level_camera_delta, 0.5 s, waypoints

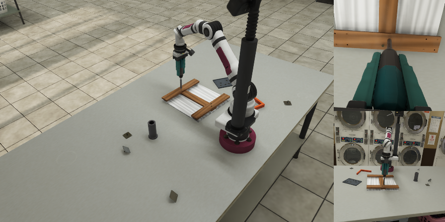R 40 828 1386, 0 100 0, -75 0 -66, 27. Camera 975, -3 62 78, 100 5 0

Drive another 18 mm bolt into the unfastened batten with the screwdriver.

R500506500500500500473
